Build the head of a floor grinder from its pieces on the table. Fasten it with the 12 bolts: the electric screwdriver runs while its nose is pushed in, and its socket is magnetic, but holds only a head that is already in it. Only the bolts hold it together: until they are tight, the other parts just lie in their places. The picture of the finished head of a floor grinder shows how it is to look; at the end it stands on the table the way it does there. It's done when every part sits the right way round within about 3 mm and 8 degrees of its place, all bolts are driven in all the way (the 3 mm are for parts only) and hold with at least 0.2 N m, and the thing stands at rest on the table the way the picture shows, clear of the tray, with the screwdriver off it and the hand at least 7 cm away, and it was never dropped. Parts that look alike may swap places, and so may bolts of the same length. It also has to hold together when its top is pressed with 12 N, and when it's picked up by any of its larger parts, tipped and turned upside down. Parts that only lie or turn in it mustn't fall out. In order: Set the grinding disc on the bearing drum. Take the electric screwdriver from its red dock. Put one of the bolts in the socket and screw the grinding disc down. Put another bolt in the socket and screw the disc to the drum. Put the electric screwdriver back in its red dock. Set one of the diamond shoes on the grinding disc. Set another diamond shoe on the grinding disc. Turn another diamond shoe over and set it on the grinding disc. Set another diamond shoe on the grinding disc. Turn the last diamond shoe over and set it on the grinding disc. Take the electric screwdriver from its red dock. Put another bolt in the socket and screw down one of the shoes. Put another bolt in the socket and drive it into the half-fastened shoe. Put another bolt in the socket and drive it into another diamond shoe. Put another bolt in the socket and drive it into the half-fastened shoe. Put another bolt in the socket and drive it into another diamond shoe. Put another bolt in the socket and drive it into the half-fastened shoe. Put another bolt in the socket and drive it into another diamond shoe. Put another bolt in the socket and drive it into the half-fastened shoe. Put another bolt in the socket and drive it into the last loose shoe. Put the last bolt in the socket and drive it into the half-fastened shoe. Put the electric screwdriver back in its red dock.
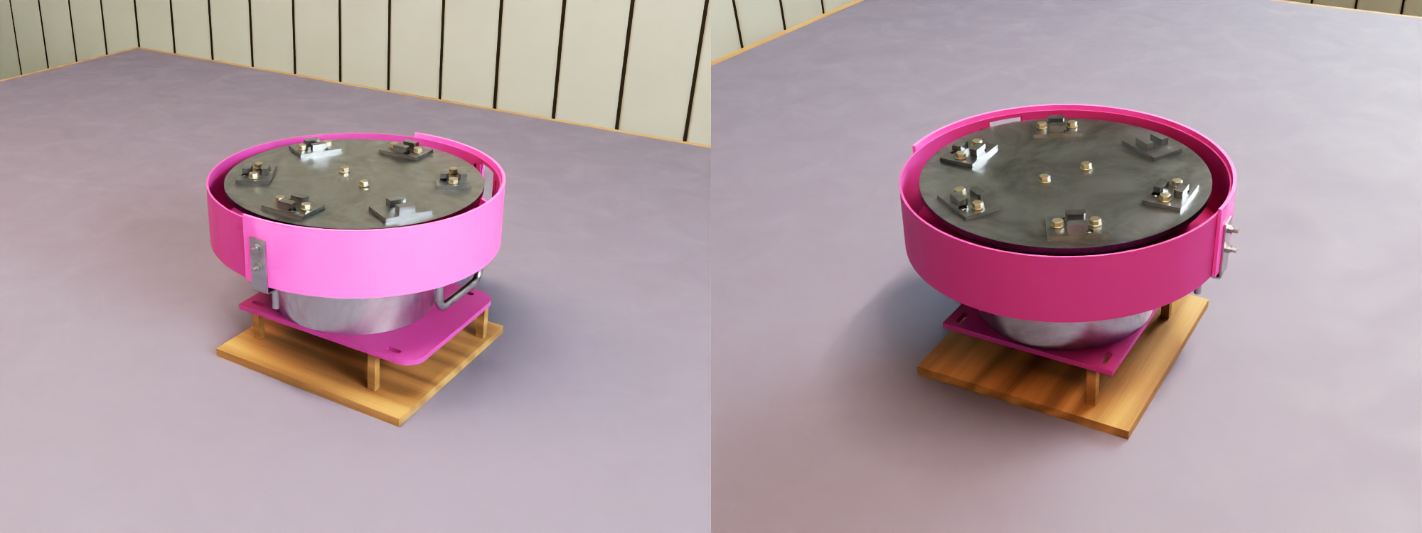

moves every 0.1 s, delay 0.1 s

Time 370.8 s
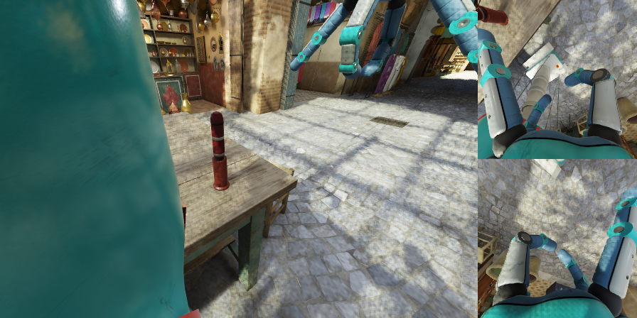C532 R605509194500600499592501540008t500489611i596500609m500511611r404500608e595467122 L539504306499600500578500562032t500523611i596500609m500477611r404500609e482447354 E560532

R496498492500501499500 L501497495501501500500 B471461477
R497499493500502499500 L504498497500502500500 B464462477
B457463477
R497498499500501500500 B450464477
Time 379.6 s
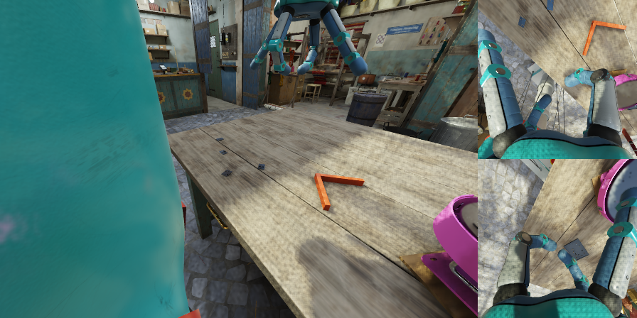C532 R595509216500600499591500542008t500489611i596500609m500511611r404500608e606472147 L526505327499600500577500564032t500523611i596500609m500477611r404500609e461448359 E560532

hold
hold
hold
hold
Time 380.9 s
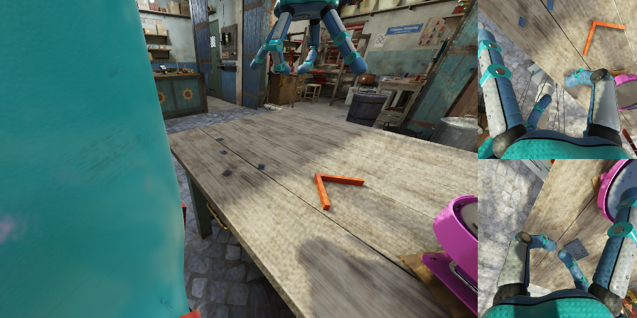C532 R595509216500600499591500542008t500489611i596500609m500511611r404500608e606472147 L526505327499600500577500564032t500523611i596500609m500477611r404500609e461448359 E560532

hold
hold
hold
hold
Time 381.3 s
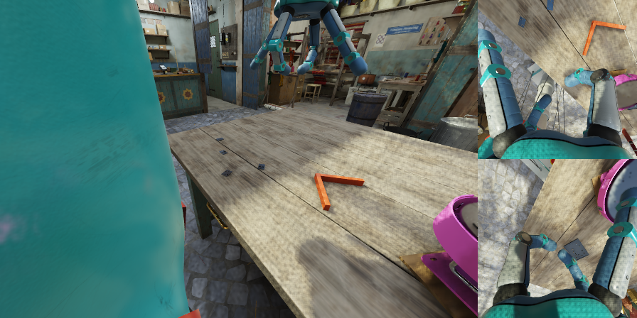C532 R595509216500600499591500542008t500489611i596500609m500511611r404500608e606472147 L526505327499600500577500564032t500523611i596500609m500477611r404500609e461448359 E560532

hold
hold
hold
hold
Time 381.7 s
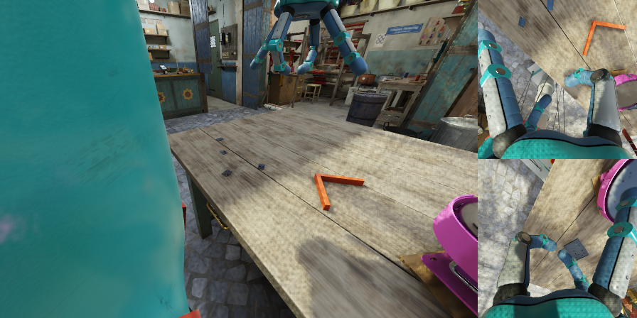C532 R595509216500600499591500542008t500489611i596500609m500511611r404500608e606472147 L526505327499600500577500564032t500523611i596500609m500477611r404500609e461448359 E560532

hold
hold
hold
hold
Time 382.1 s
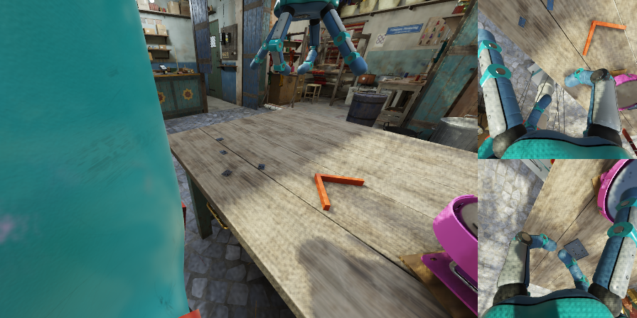C532 R595509216500600499591500542008t500489611i596500609m500511611r404500608e606472147 L526505327499600500577500564032t500523611i596500609m500477611r404500609e461448359 E560532

hold
hold
hold
hold
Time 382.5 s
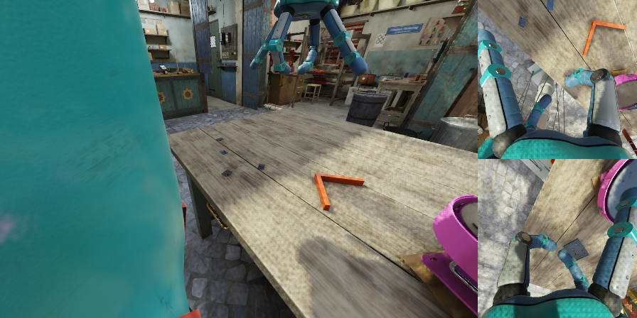C532 R595509216500600499591500542008t500489611i596500609m500511611r404500608e606472147 L526505327499600500577500564032t500523611i596500609m500477611r404500609e461448359 E560532

hold
hold
hold
hold
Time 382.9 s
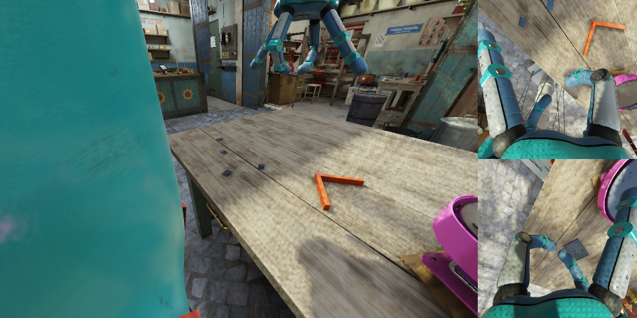C532 R595509216500600499591500542008t500489611i596500609m500511611r404500608e606472147 L526505327499600500577500564032t500523611i596500609m500477611r404500609e461448359 E560532

hold
hold
hold
hold
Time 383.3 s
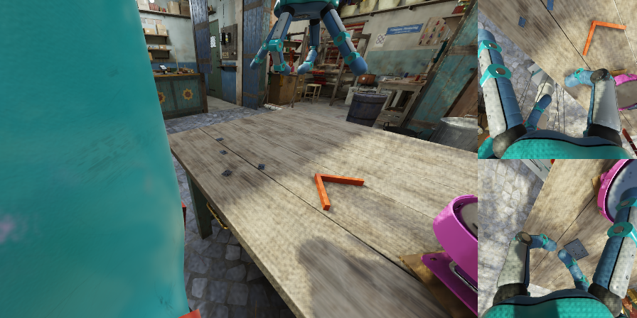C532 R595509216500600499591500542008t500489611i596500609m500511611r404500608e606472147 L526505327499600500577500564032t500523611i596500609m500477611r404500609e461448359 E560532

hold
hold
hold
hold
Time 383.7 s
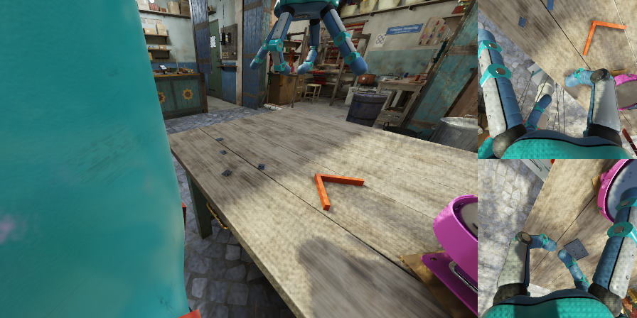C532 R595509216500600499591500542008t500489611i596500609m500511611r404500608e606472147 L526505327499600500577500564032t500523611i596500609m500477611r404500609e461448359 E560532

hold
hold
hold
hold
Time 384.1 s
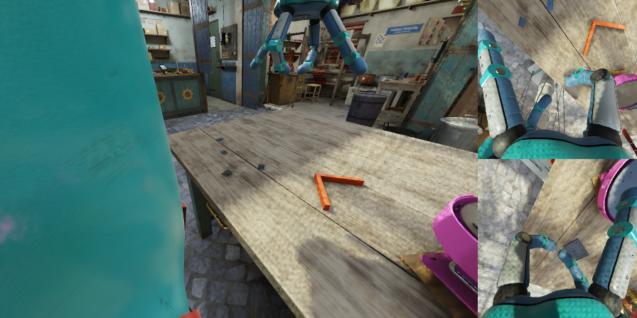C532 R595509216500600499591500542008t500489611i596500609m500511611r404500608e606472147 L526505327499600500577500564032t500523611i596500609m500477611r404500609e461448359 E560532

hold
hold
hold
hold
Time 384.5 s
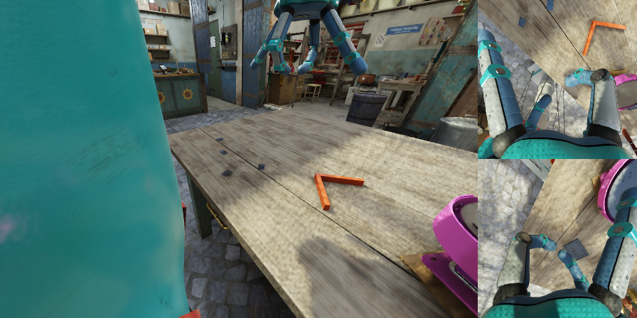C532 R595509216500600499591500542008t500489611i596500609m500511611r404500608e606472147 L526505327499600500577500564032t500523611i596500609m500477611r404500609e461448359 E560532

hold
hold
hold
hold
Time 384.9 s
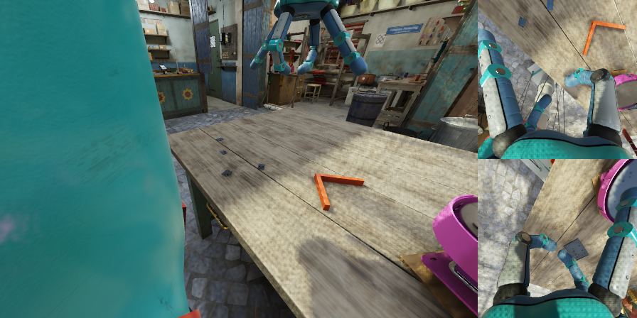C532 R595509216500600499591500542008t500489611i596500609m500511611r404500608e606472147 L526505327499600500577500564032t500523611i596500609m500477611r404500609e461448359 E560532

hold
hold
hold
hold
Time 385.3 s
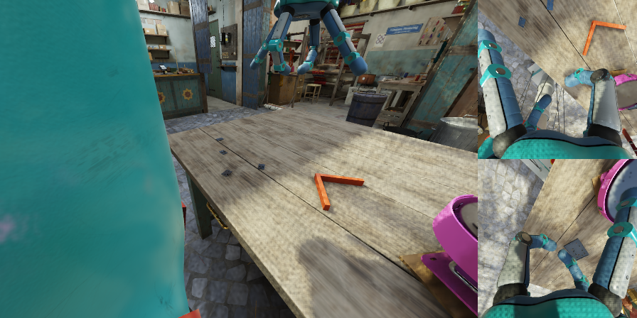C532 R595509216500600499591500542008t500489611i596500609m500511611r404500608e606472147 L526505327499600500577500564032t500523611i596500609m500477611r404500609e461448359 E560532

hold
hold
hold
hold
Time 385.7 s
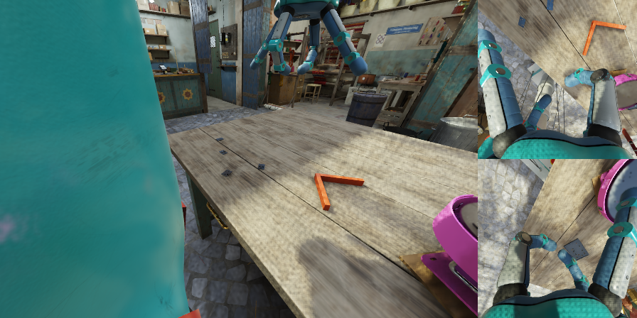C532 R595509216500600499591500542008t500489611i596500609m500511611r404500608e606472147 L526505327499600500577500564032t500523611i596500609m500477611r404500609e461448359 E560532

hold
hold
hold
hold
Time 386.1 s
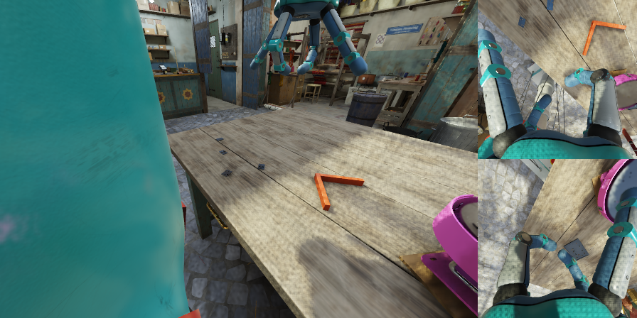C532 R595509216500600499591500542008t500489611i596500609m500511611r404500608e606472147 L526505327499600500577500564032t500523611i596500609m500477611r404500609e461448359 E560532

hold
hold
hold
hold
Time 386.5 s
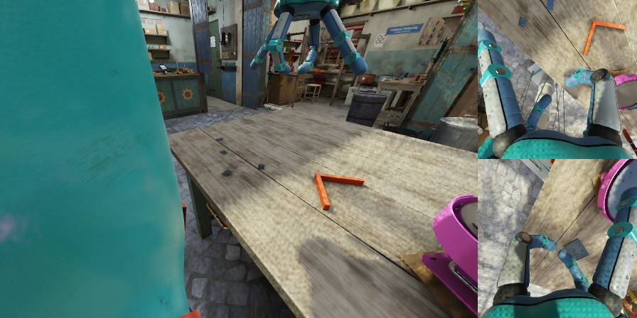C532 R595509216500600499591500542008t500489611i596500609m500511611r404500608e606472147 L526505327499600500577500564032t500523611i596500609m500477611r404500609e461448359 E560532

hold
hold
hold
hold
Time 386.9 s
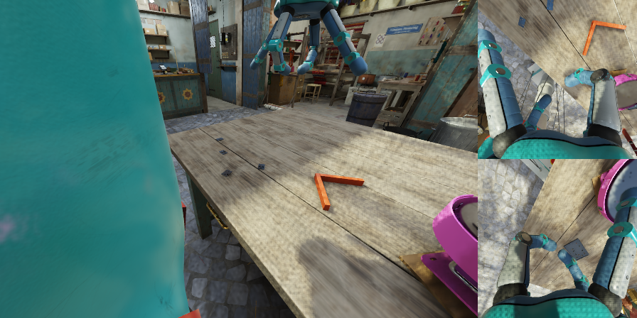C532 R595509216500600499591500542008t500489611i596500609m500511611r404500608e606472147 L526505327499600500577500564032t500523611i596500609m500477611r404500609e461448359 E560532

hold
hold
hold
hold
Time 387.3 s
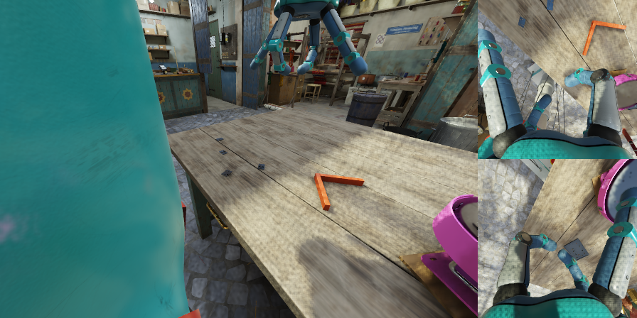C532 R595509216500600499591500542008t500489611i596500609m500511611r404500608e606472147 L526505327499600500577500564032t500523611i596500609m500477611r404500609e461448359 E560532

hold
hold
hold
hold
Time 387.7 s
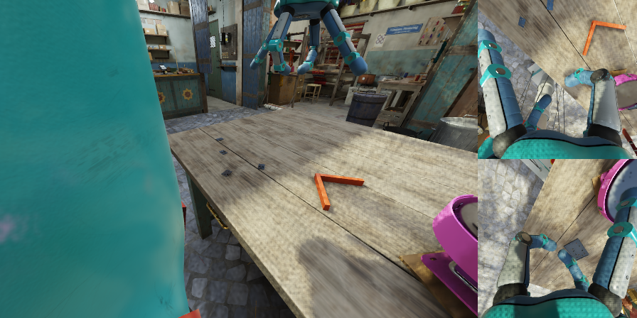C532 R595509216500600499591500542008t500489611i596500609m500511611r404500608e606472147 L526505327499600500577500564032t500523611i596500609m500477611r404500609e461448359 E560532

L499498500
hold
L498498501
L497506505501500500500
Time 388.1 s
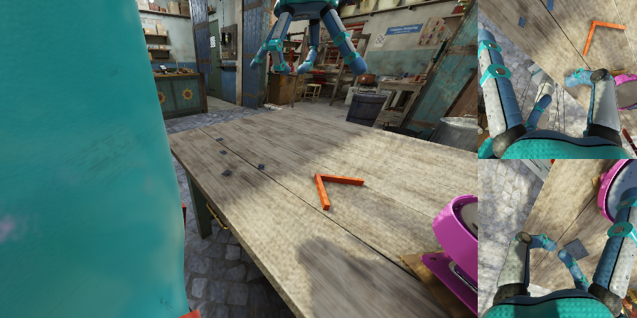C532 R595509216500600499591500542008t500489611i596500609m500511611r404500608e606472147 L525505327499600500577500564032t500523611i596500609m500477611r404500609e460448359 E560532

L497518508502500500500
L496532511502500500500
L496543512503500499500
L496546512503500499500
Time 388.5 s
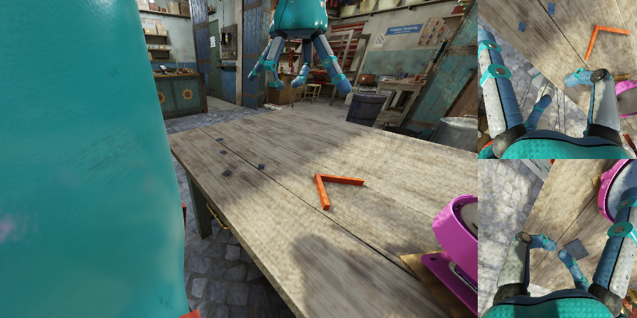C532 R595509216500600499591500542008t500489611i596500609m500511611r404500608e606472147 L524513331499600502577499564032t500523611i596500609m500477611r404500609e459451360 E560532

L496545511503501499500
L496546512503500499500
L496547514503500500500e503518502
Re500500500 L495547515503500500500
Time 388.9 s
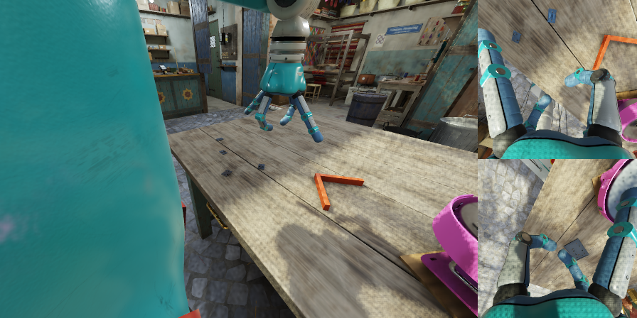C532 R595509216500600499591500542008t500489611i596500609m500511611r404500608e606472147 L523534336500600507577496564032t500523611i596500609m500477611r404500609e459460362 E560532

L495546515503500499500
L495547515503500499500
L494549514503500500500
L496544513503500499500
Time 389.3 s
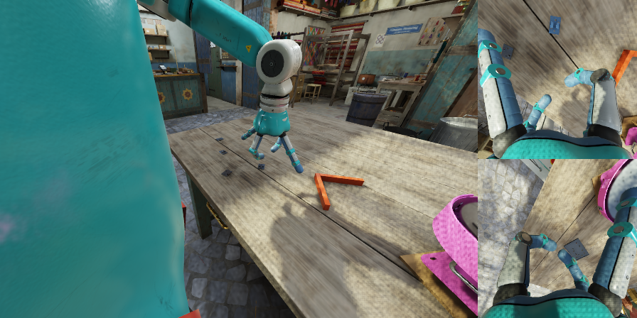C532 R595509216500600499591500542008t500489611i596500609m500511611r404500608e606472147 L521556343500599511577493563032t500523611i596500609m500477611r404500609e462468363 E560532

L496538511502500499500
L497527507
L497516504501500500500
L498507501
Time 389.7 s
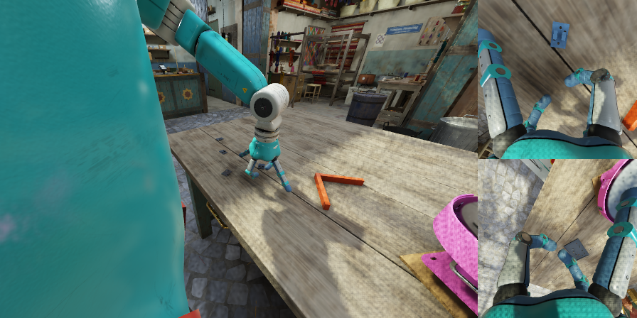C532 R594509216500600499591500542008t500489611i596500609m500511611r404500608e606472147 L520573348501599513577491563032t500523611i596500609m500477611r404500609e464478362 E560532

hold
hold
L500498500
hold
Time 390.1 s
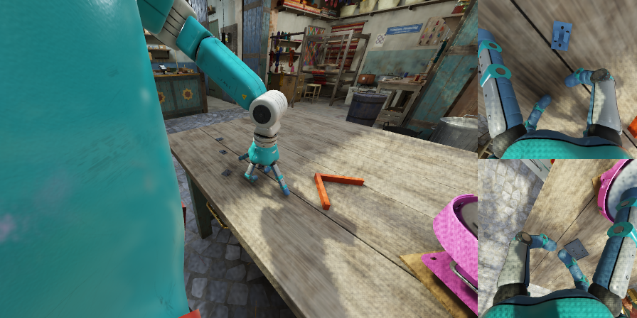C532 R595509216500600499591500542008t500489611i596500609m500511611r404500608e606472147 L519576348500599514577491563032t500523611i596500609m500477611r404500609e464479362 E560532

hold
hold
hold
hold
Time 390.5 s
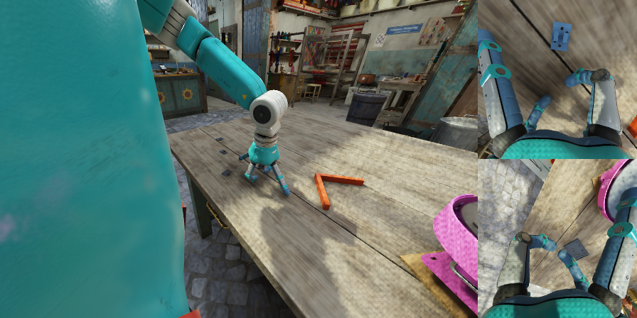C532 R595509216500600499591500542008t500489611i596500609m500511611r404500608e606472147 L519576348500599514577491563032t500523611i596500609m500477611r404500609e464479362 E560532

hold
hold
hold
hold
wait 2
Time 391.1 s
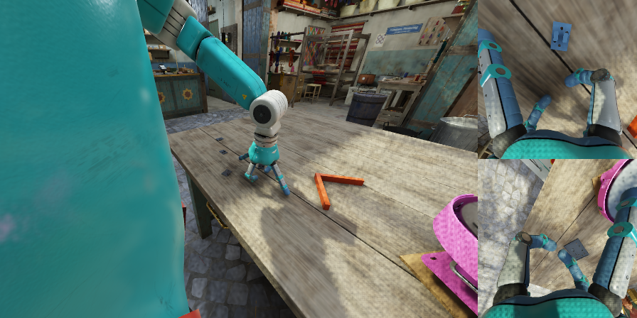C532 R595509216500600499591500542008t500489611i596500609m500511611r404500608e606472147 L519576348500599514577491563032t500523611i596500609m500477611r404500609e464479362 E560532

hold
hold
hold
hold
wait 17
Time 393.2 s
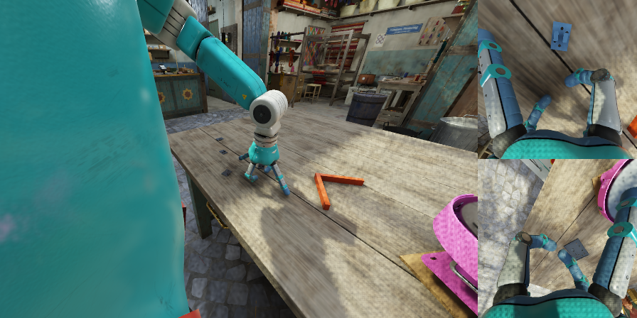C532 R595509216500600499591500542008t500489611i596500609m500511611r404500608e606472147 L519576348500599514577491563032t500523611i596500609m500477611r404500609e464479362 E560532

hold
hold
hold
hold
hold
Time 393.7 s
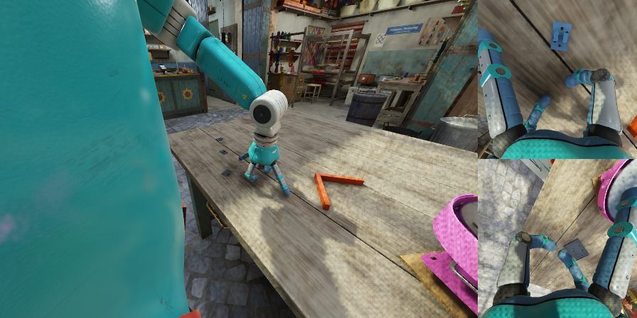C532 R595509216500600499591500542008t500489611i596500609m500511611r404500608e606472147 L519576348500599514577491563032t500523611i596500609m500477611r404500609e464479362 E560532

hold
hold
hold
L500498504499496499500
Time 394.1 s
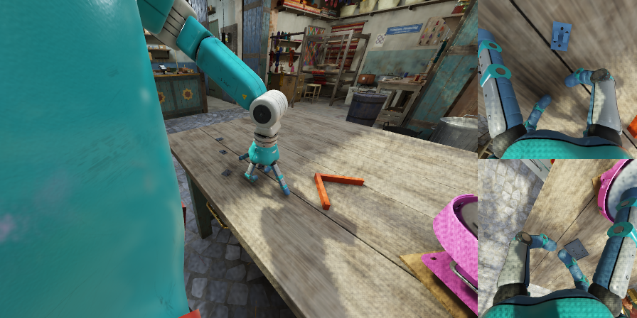C532 R595509216500600499591500542008t500489611i596500609m500511611r404500608e606472147 L519576348500599514577491563032t500523611i596500609m500477611r404500609e464479362 E560532

L501498509498490498500
L502498519496479498500
L504498529493469498500
L505499532493467498500
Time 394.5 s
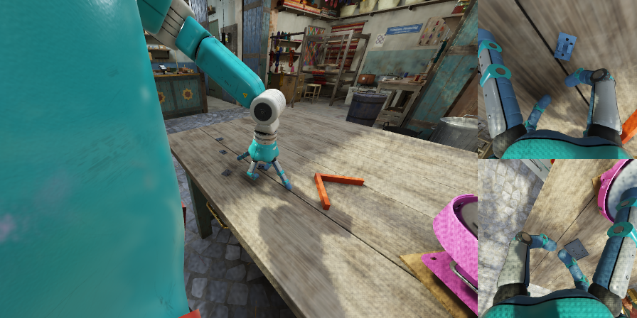C532 R595509216500600499591500542008t500489611i596500609m500511611r404500608e606472147 L520576353500599511565492575032t500523611i596500609m500477611r404500609e463479362 E560532

L505501528494471498500
L504501519496479499500
L501501509498489500500
L500501503499496500500
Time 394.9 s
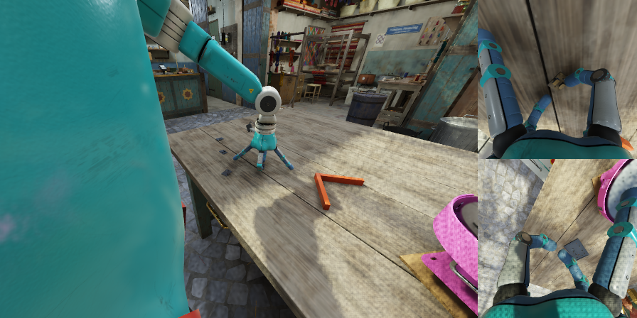C532 R595509216500600499591500542008t500489611i596500609m500511611r404500608e606472147 L522576365500600501527499596032t500523611i596500609m500477611r404500609e463481362 E560532

hold
L499498499
hold
hold
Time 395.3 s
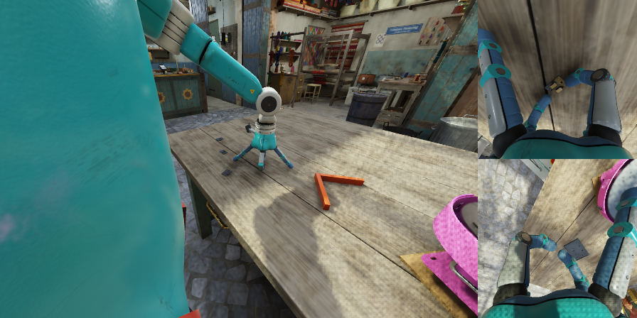C532 R595509216500600499591500542008t500489611i596500609m500511611r404500608e606472147 L522577365500600500524500597032t500523611i596500609m500477611r404500609e463481362 E560532

hold
hold
hold
L499499500
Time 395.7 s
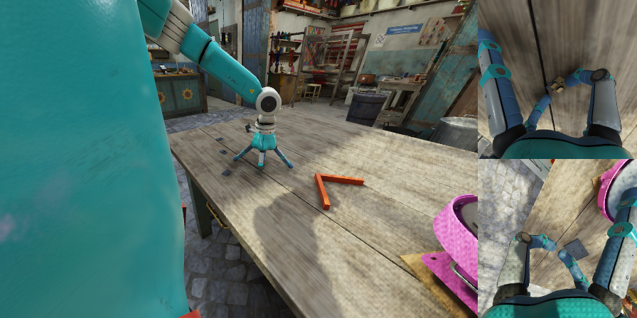C532 R595509216500600499591500542008t500489611i596500609m500511611r404500608e606472147 L522577365500600500524500597032t500523611i596500609m500477611r404500609e463481362 E560532

L499501500
L499503500
L498503499
L498502499
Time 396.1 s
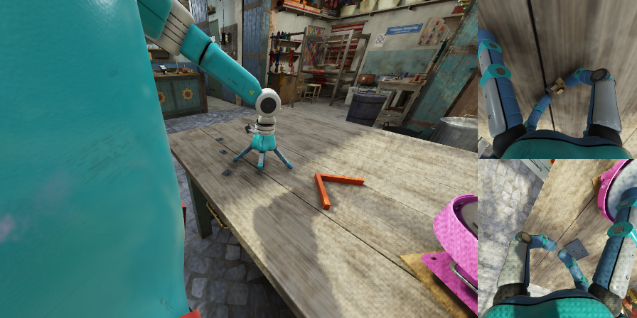C532 R595509216500600499591500542008t500489611i596500609m500511611r404500608e606472147 L522578366500600500524500597032t500523611i596500609m500477611r404500609e463482362 E560532

L499501499
L499498500 B500500500
Lm500499500
hold
